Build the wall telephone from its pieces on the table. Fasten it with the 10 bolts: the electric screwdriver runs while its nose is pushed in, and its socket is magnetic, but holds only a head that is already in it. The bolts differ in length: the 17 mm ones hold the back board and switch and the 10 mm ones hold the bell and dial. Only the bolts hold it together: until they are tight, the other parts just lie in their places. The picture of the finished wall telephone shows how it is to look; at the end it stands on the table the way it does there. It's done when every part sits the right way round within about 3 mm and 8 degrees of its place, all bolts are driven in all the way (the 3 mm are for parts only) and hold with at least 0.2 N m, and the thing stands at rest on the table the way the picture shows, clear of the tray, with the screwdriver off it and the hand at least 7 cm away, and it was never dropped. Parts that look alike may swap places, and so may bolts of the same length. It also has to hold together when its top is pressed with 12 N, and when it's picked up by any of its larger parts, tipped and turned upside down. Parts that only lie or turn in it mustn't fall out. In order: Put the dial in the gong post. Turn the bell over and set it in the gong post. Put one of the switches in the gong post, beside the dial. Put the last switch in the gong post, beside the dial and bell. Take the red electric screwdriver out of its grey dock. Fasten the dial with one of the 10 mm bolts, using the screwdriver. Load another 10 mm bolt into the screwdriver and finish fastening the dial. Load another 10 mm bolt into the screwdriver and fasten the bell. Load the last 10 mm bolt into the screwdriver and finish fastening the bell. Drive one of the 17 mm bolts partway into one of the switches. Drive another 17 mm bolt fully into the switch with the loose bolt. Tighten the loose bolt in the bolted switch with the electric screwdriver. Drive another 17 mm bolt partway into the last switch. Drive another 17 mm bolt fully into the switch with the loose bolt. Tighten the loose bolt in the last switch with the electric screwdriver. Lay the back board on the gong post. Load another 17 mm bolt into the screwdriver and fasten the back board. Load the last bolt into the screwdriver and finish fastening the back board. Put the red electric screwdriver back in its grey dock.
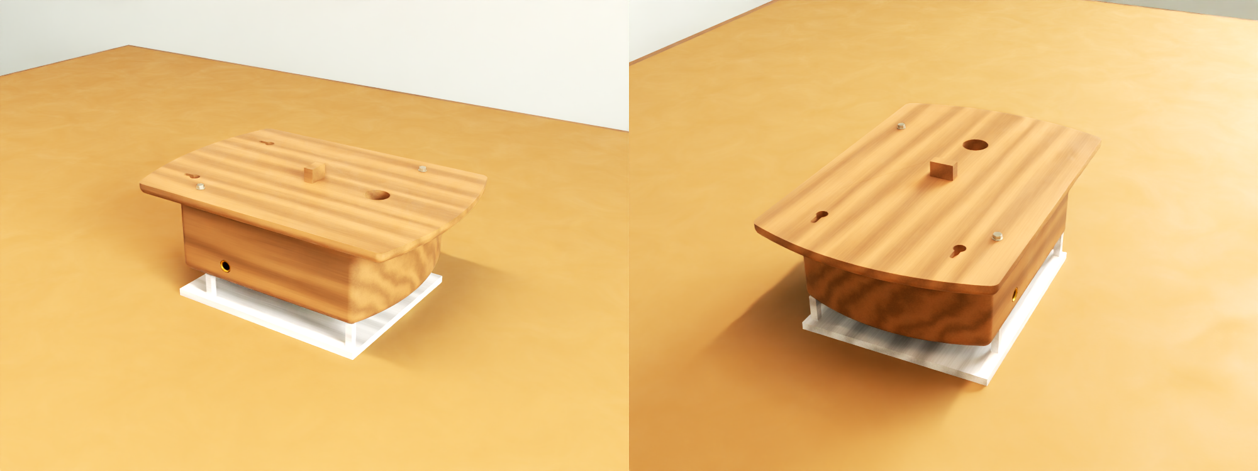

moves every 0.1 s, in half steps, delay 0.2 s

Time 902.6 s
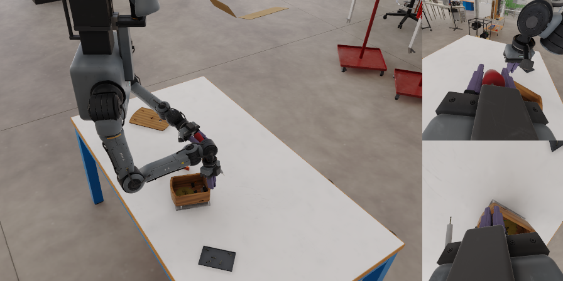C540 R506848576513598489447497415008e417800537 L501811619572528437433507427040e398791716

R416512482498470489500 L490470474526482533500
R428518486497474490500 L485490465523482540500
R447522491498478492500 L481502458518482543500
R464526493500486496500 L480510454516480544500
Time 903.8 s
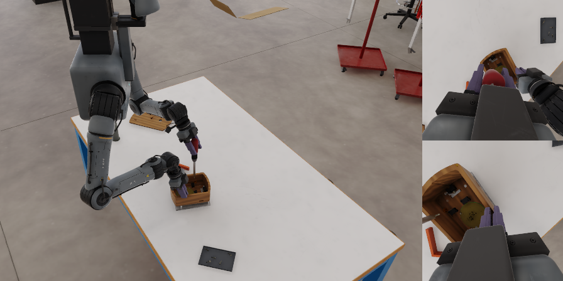C540 R480856571529595494479501402008e398792513 L492815602541589480455500411040e417800680

L499510498
hold
L501498502
L499498503
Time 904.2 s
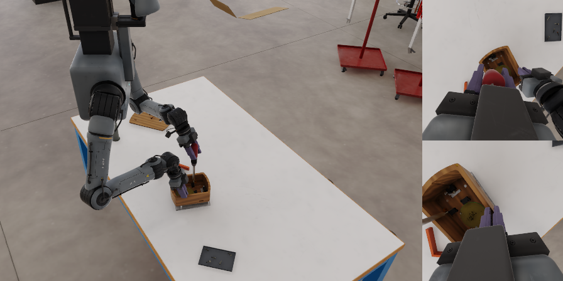C540 R480856571529596494479500402008e398792513 L492820602541589480455501411040e417800681

hold
hold
hold
hold
hold
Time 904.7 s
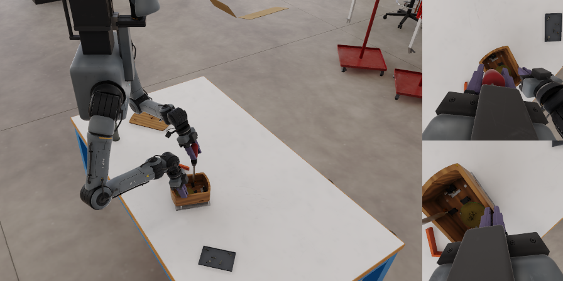C540 R480856571529596494479500402008e398792513 L492820602541589480455501411040e416800681

hold
hold
hold
hold
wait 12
